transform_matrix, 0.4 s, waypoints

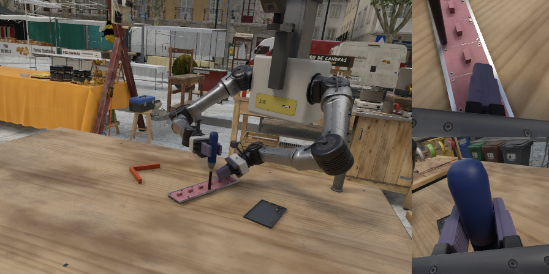R 515 40 171, 26 96 2, 96 -26 -1, 32. L 428 10 45, 79 -38 -48, -43 -90 0, 0. Base. Camera 1240 689 501, -69 -66 -28, -71 70 9
right matrix: 0.005 0.965 0.264 0.515 -0.022 -0.264 0.964 0.040 1.000 -0.010 0.020 0.171; gripper: 0.032
left matrix: 0.434 -0.431 0.791 0.428 -0.206 -0.902 -0.378 0.010 0.877 0.001 -0.480 0.045; gripper: 0.000
base: 0.000 0.000 0.000

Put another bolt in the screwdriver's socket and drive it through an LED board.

right matrix: -0.003 0.964 0.264 0.513 -0.008 -0.264 0.964 0.038 1.000 0.001 0.008 0.169; gripper: 0.000
left matrix: 0.436 -0.432 0.790 0.428 -0.210 -0.902 -0.377 0.010 0.875 -0.002 -0.484 0.042
